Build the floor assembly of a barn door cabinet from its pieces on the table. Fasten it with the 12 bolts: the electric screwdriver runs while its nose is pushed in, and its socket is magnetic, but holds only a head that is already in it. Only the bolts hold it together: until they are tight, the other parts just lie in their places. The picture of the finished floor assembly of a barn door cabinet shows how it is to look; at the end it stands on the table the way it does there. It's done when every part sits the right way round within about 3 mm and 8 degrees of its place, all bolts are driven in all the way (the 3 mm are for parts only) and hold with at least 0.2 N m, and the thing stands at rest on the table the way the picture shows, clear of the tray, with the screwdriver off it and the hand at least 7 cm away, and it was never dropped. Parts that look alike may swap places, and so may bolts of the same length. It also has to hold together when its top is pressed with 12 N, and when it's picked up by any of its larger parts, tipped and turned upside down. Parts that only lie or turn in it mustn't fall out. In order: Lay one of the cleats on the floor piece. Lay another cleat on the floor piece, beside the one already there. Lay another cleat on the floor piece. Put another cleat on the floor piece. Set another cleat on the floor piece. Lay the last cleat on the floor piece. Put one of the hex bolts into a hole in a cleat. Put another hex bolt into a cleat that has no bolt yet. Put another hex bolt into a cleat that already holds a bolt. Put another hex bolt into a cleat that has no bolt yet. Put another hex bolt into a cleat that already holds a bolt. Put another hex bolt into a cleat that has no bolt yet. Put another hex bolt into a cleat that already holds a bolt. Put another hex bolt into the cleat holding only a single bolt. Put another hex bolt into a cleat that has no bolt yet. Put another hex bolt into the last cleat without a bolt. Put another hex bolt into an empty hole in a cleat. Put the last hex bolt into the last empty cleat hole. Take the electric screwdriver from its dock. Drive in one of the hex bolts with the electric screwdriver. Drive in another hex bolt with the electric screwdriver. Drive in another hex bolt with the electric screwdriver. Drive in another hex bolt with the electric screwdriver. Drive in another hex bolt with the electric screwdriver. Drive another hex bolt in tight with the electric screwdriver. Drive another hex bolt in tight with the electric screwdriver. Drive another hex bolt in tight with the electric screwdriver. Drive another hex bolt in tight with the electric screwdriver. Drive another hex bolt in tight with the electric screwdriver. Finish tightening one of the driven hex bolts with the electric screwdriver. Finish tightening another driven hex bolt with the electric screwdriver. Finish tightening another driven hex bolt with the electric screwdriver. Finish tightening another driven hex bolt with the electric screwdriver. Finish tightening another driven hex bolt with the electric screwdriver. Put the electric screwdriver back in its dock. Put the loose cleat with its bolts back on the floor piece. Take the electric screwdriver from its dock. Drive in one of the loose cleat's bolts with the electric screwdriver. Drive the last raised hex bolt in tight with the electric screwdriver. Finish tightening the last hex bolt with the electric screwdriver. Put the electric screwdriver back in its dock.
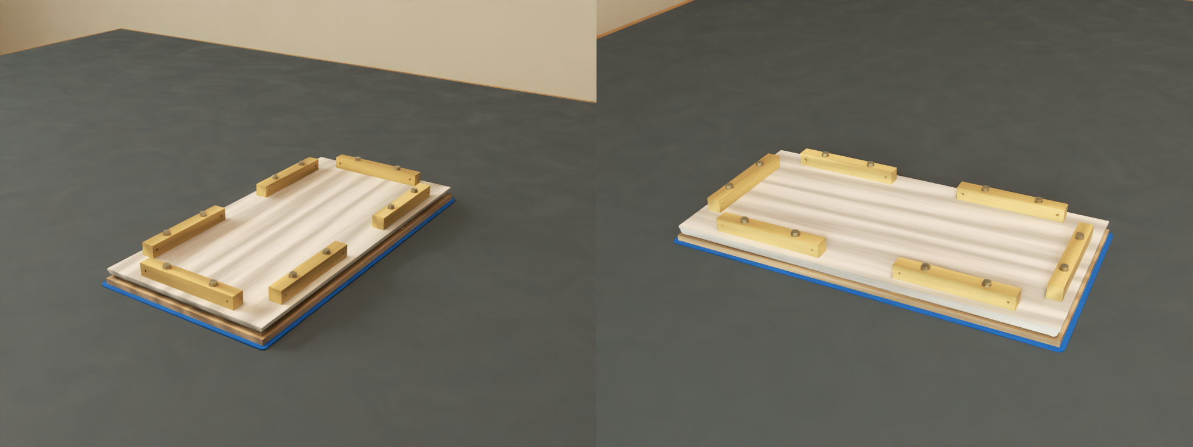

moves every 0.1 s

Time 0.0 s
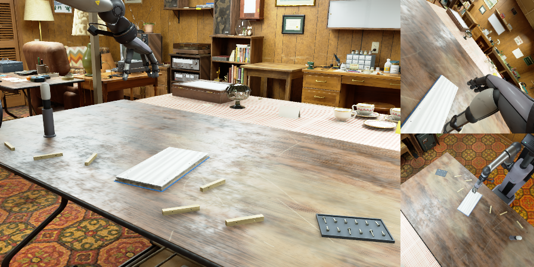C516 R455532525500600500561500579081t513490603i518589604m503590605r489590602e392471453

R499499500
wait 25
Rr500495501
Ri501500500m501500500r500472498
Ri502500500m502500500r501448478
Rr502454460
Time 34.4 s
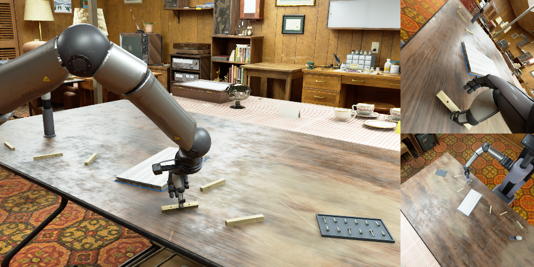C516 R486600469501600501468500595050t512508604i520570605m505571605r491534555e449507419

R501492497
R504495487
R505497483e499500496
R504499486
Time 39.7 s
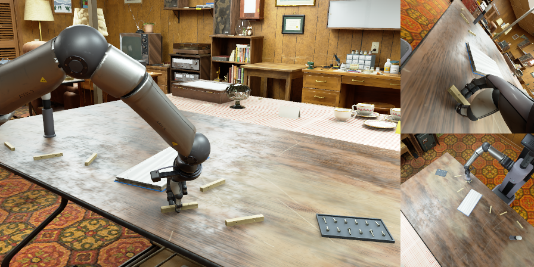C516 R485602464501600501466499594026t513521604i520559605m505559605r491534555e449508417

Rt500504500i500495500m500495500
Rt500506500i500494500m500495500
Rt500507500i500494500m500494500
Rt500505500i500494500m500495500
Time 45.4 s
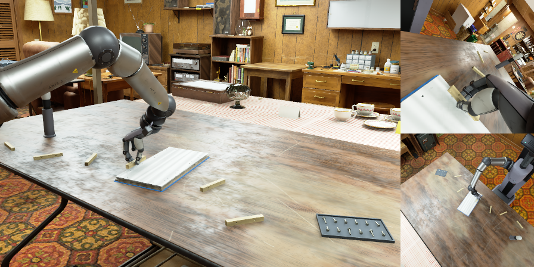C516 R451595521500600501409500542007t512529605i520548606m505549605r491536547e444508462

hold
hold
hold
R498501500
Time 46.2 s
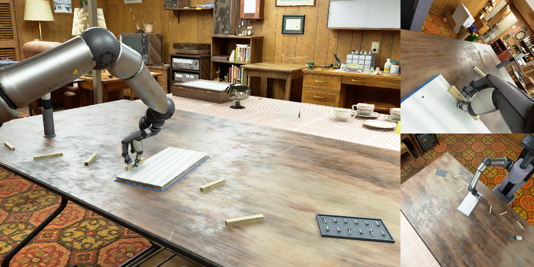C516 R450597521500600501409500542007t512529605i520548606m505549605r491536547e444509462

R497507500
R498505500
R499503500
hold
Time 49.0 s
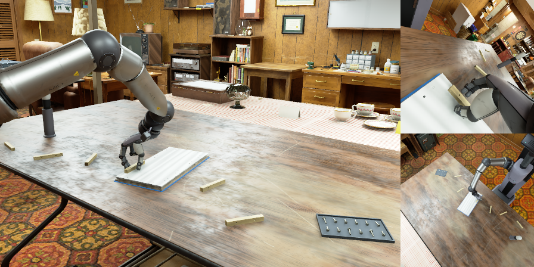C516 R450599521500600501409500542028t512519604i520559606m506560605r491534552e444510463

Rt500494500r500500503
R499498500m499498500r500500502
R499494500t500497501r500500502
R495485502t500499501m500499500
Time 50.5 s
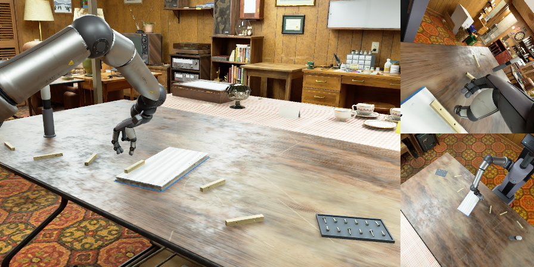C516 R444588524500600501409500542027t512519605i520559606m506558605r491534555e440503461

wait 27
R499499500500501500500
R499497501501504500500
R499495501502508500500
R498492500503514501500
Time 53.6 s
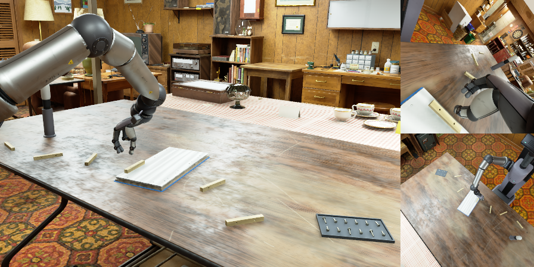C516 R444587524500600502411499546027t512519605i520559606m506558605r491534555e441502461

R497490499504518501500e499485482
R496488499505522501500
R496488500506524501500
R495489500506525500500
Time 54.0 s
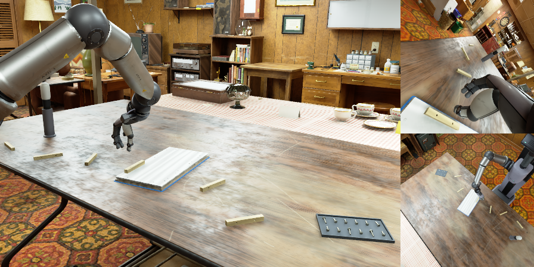C516 R443584524500600507424495565027t512520605i520559606m506558605r491534555e440498455

R495491501506525500500
R493492501506525499500
R492493502506525499500
R492494502506525499500
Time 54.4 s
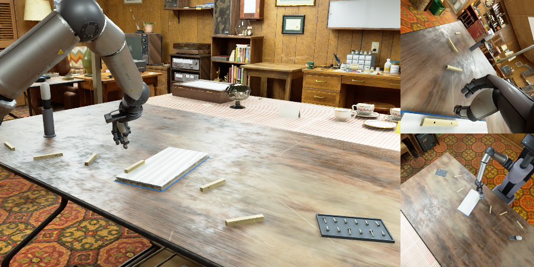C516 R441582525503599513445491583027t512520605i520559606m506558605r491534555e440494447

R492495503506525498500
R491496503506525498500
R491497503506524497500
R490498503506524497500
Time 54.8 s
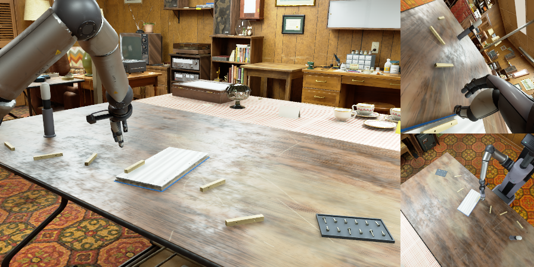C516 R439581526510598518468486594027t512520605i520559606m506558605r491534555e440493442

R490499503505524497500
R489501503505525496500e511513493
R489502503505525496500
R489502503504525495500
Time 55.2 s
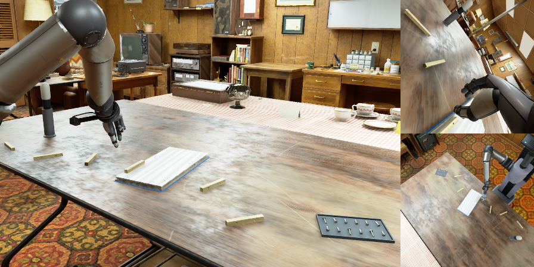C516 R436581527518596519493482598027t512520605i520559606m506558605r491534555e443496439

R489503504504525495500
R488503504504525495500
R488504505504525495500
R488504505503525494500e493504536
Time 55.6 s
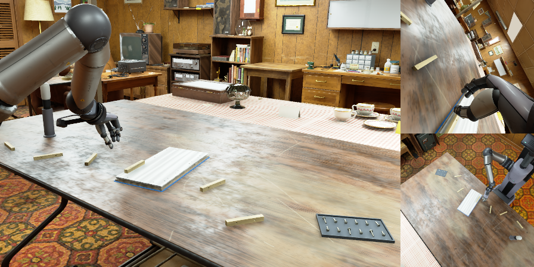C516 R433583528528594517519477596027t512520605i520559606m506558605r491534555e444498445

R488505505503525494500
R488506506502525493500
R488507506502525493500
R488508506501525493500
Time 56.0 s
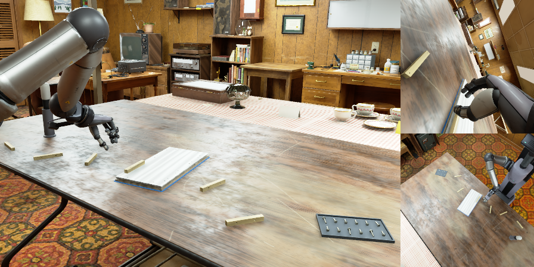C516 R430585530538592510542473587027t512520605i520559606m506558605r491534555e440499458

R488508505501525494500
R489508505501524493500
R489508505500524493500
R489509505500524493500
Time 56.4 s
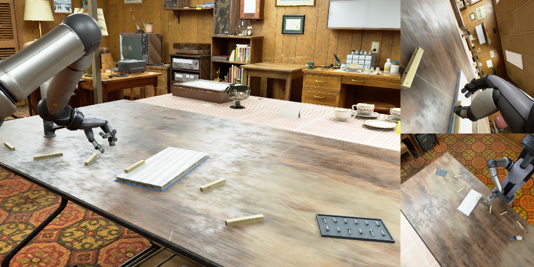C516 R427587531546589499562469573027t512520605i520559606m506558605r491534555e432502473

R490509505499525494500
R490509505499525494500
R491509504498525494500
R492509504498525494500
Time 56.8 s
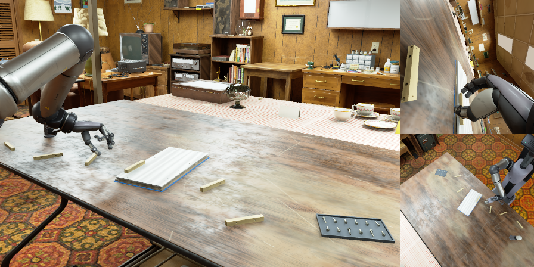C516 R425590532549586485577466554027t512520605i520559606m506558605r491534555e424508484

R494509503497525494500
R495509503497525494500e476521524
R496509503496524495500
R496509503496523495500
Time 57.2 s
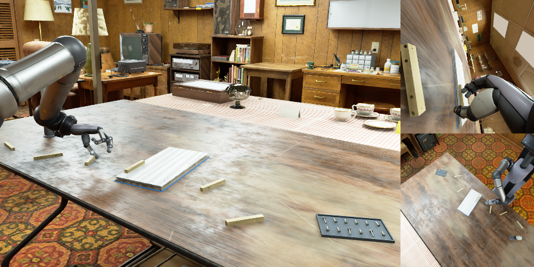C516 R424593533548582469586462533027t512520605i520559606m506558605r491534555e417515492

R497508502497521496500
R498506502497516497500
R499504501498511498500
R499502500499506499500
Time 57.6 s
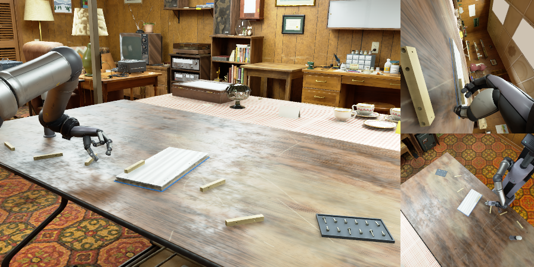C516 R423595533544580459590460520027t512520605i520559606m506558605r491534555e413521496

hold
hold
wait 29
Rm500501500
R497500503502501502500t500492500i500508500m500509500
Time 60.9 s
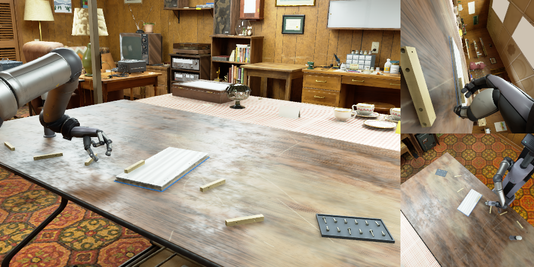C516 R423595533544579457590460518027t512519605i520559606m506559605r491534555e412522496

R493500506506503505500t500488500i500512500m500512500
R487501511511505509500t500490500
R482501514515506512500
R480502517517506515500
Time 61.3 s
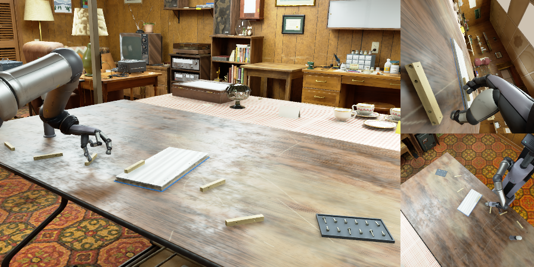C516 R419596537534587465594467509049t512509605i520571606m506570605r491534555e413522496

R479503518518505516500
R479503518518505517500
R479503518519504517500
R479503518519503517500
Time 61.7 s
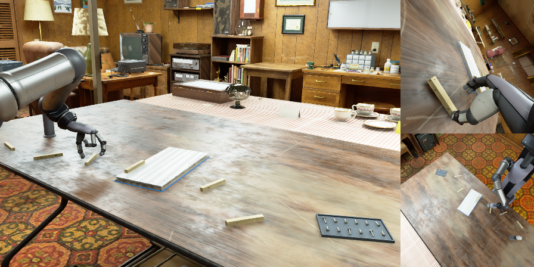C516 R412597543516597482599484499050t512508605i520571606m506570605r491534555e416522495

R479503518519502517500
R482506515515501514500
R487511511511501510500
R490512506506500506500
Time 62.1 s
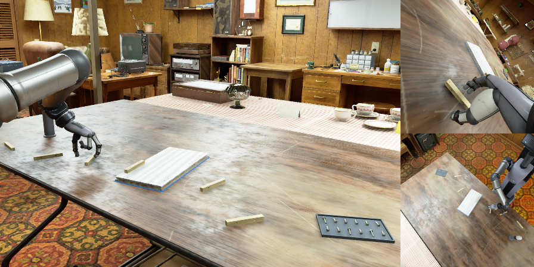C516 R406600549502600498600498496050t512508605i520571606m506570605r491534555e419523493

R490509503503500503500
R488503502
R486498501
R487493501
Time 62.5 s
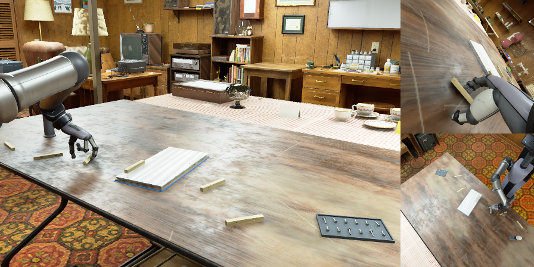C516 R403601549500600499600500496050t512508605i520571606m506571605r491534555e418524494

R492490500
R501490500
R513494499
R516497499
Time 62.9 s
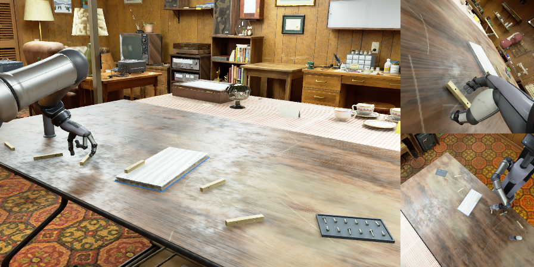C516 R403599550500600499600500496050t512508605i520571606m506571605r491534555e418523494

R513499499
hold
R502499499
hold
hold
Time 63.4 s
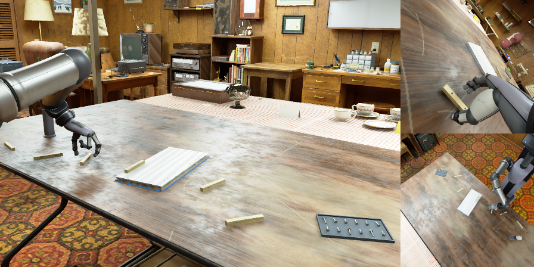C516 R406599549500600499600500496050t512508605i520571606m506571605r491534555e419522493

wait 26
R499501500t500506500i500493500m500495500
R499503501i500490500
R500506503i500494500m500495500
R500508505t500504500i500495500m500495500
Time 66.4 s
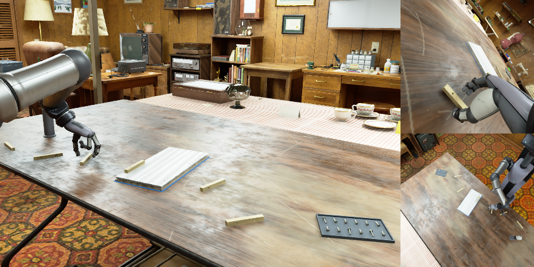C516 R406599550500600499600500496038t512514605i520563606m506566605r491534555e419523493

R500509506t500504500m500495500
R500508506t500501500m500499500
R500506504t500506499i499497499m500497499r500500499
Rt500502500i500500499m500499500r501500500
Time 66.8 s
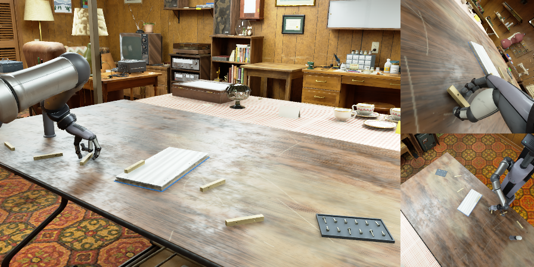C516 R406602551500600499600500496032t512517605i520560606m506562605r491534555e418525494

Ri500501500r500500501
Rr500500501
Rt500504500i500497500m500496500
Rt500505500i500495500m500495500
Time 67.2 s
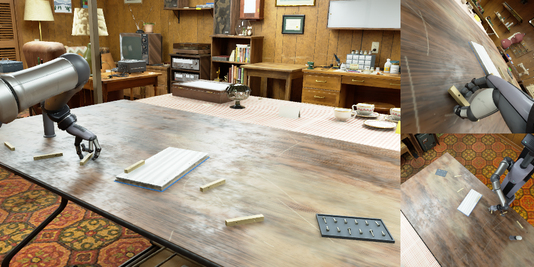C516 R406602552500600499600500496027t513520605i520559605m506559605r492534556e418525494

Rt500506500i500495500m500495500
Rt500505500i500495500m500495500
Rt500505500i500495500m500495500
Rt500505500i500495500m500495500
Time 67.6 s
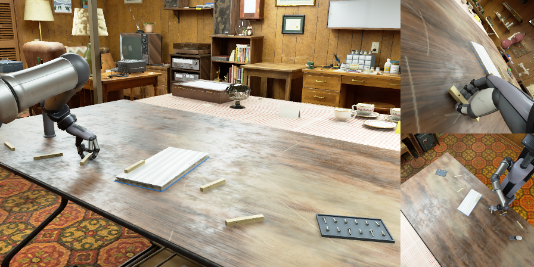C516 R406602552500600499600500496015t513525605i520553605m506553605r492534556e418525494

Rt500506500i500495500m500494500
Rt500506500i500494500m500494500
Rt500507500i500494500m500494500
Rt500504498i500498499m500498499
Rt501509497i499497499m499497498r500500499
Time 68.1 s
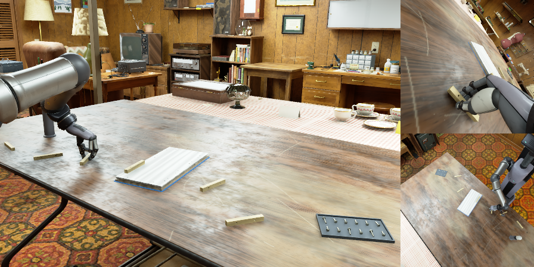C516 R406602552500600499600500496008t513528606i521548606m506548606r492534556e418525494

Rt501514495i499496498m499495497r500500497
Rt501515495i499495498
Rt501514495m500494497
Rr500500498
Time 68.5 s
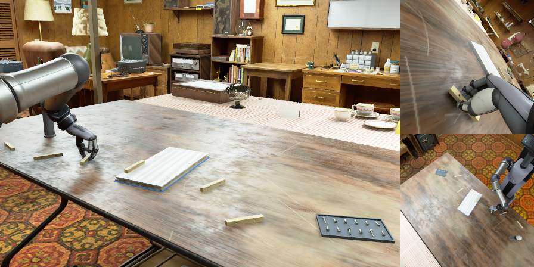C516 R406602552500600499600500496007t512529605i520549606m505548606r492534553e418525494

Rt501513496i498494498r500500498
Rt501512496r500500498
Rr500500498
Rr500500498
Rr500500498
Rr500501498
hold
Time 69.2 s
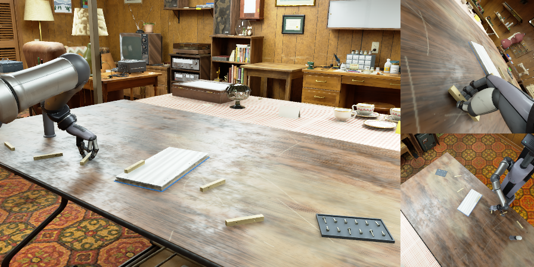C516 R406602552500600499600500496007t512529605i519549606m506549606r492535548e418525494

Rr500501499
Rr500501499
hold
Rr500501499
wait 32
R499499500
R499498500
Rm499493497
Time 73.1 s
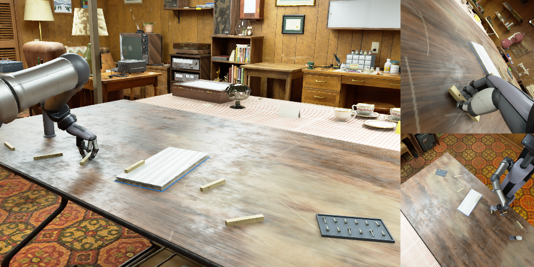C516 R406602552500600499600500496007t512529605i519549606m506548606r492536547e418525494

hold
hold
hold
Ri500494498
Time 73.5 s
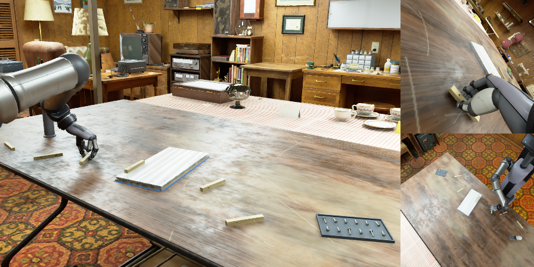C516 R406602552500600499600500496007t512529605i519549606m505548606r492536547e418525494

Rm500494497
hold
hold
hold
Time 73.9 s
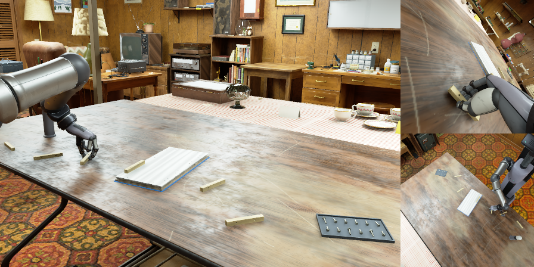C516 R406602552500600499600500496007t512529605i521549606m506549605r492536547e418525494

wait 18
Rt501511497
hold
hold
Rt502512496
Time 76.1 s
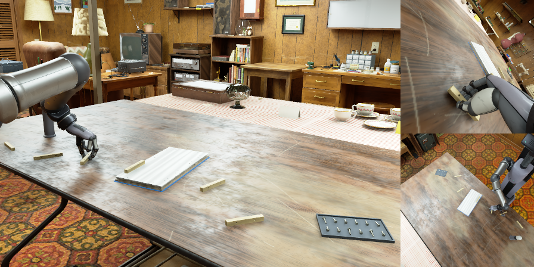C516 R406602552500600499600500496007t512529605i521548605m506548605r492536547e418525494

hold
hold
hold
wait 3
R500496499500499500500
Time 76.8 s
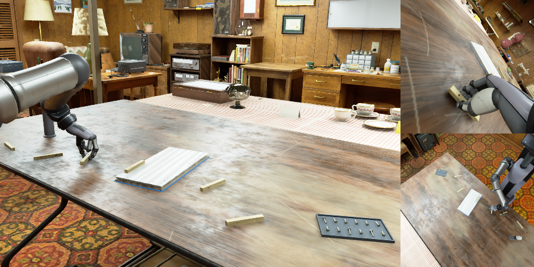C516 R406602552500600499600500496007t513529605i521548605m506548605r492536547e418525494

R500493499500498500500i498494497
R501487497500495500500
R504482495500490500500
R510479489500485500500i499494498
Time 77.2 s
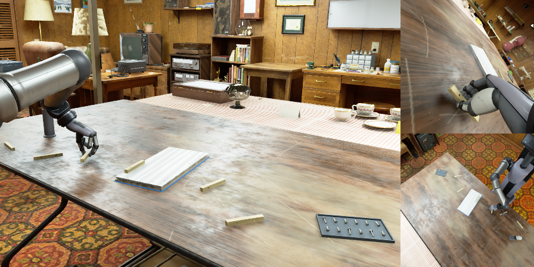C516 R407598551500600499600500503007t513529605i520548605m506548605r492536547e419523493

R517479483500480500500
R525480475500478500500
R531483468500476500500
R538485462500476500500
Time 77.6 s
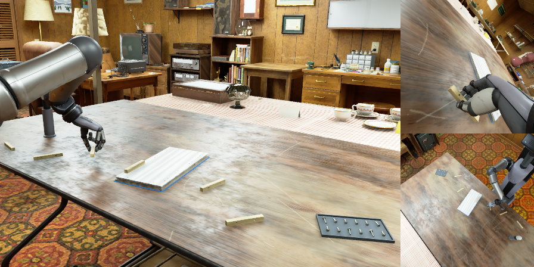C516 R415593543500600500597500526007t513529605i520549605m506548605r492536547e429514484

R543489458500476500500
R546492456499477500500
R547496454499477500500t501512496
R547498453499477500500
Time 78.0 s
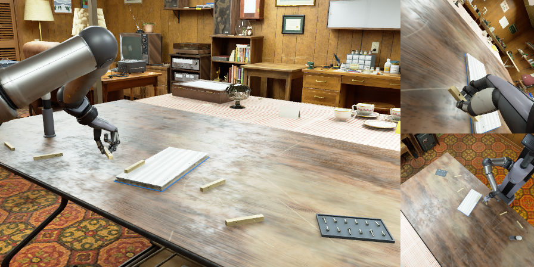C516 R429590530500600499587500550007t513529605i520548605m506548605r492536547e442509465

R547500452500477500500
R546501453500477500500
R543503455500477500500
R539505459500477500500e513520421
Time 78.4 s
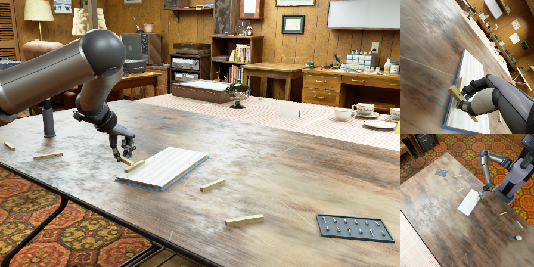C516 R444591515500600500572500570007t513529605i520548605m506548605r492536547e451510440

R535508463500476500500
R529510469500476500500
R524510475500477500500
R516509483500481500500
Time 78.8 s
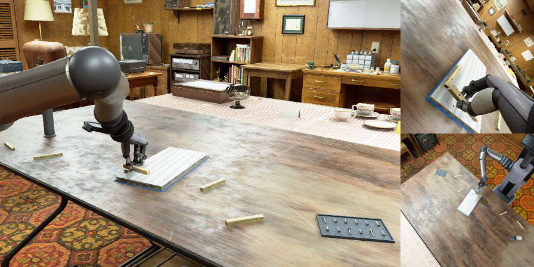C516 R453594505500600500552500585007t513529605i520548605m506548605r492536547e453517419

R510507490500485499500
R505504495500490499500
R502502498
hold
